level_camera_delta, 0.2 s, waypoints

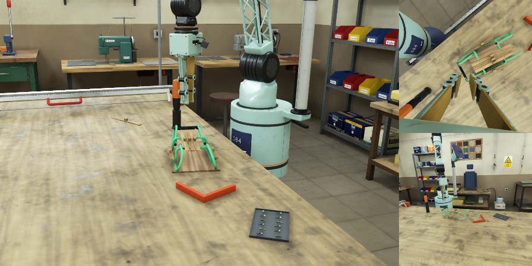R -44 341 1556, 2 100 -1, -45 -1 -89, 27. Base. Camera 547, 0 30 95, 100 -1 0

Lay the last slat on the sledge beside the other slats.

R472477535503518501500
